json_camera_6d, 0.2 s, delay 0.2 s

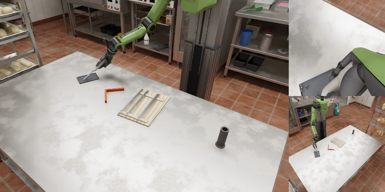R -341 -221 1600, -68 72 -11, 1 16 99, 21, tips 16 18 124, 25 53 126, 7 55 126, -10 43 56. Base. Camera 845, 0 -81 -59
{"arm": {"position": [-0.341, -0.221, 1.600], "rotation": [-0.732, -0.670, 0.120, 0.010, 0.165, 0.986], "gripper": 0.021, "thumb": [0.016, 0.018, 0.124], "index": [0.025, 0.053, 0.126], "middle": [0.007, 0.055, 0.126], "ring": [-0.010, 0.043, 0.056]}, "base": [0.000, 0.000, 0.000]}

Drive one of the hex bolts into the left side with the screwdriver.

{"arm": {"position": [-0.340, -0.221, 1.599], "rotation": [-0.732, -0.671, 0.120, 0.010, 0.165, 0.986], "gripper": 0.006, "thumb": [0.018, 0.037, 0.120], "index": [0.022, 0.043, 0.122], "middle": [0.005, 0.041, 0.118], "ring": [-0.010, 0.043, 0.056]}, "base": [0.000, 0.000, 0.000]}
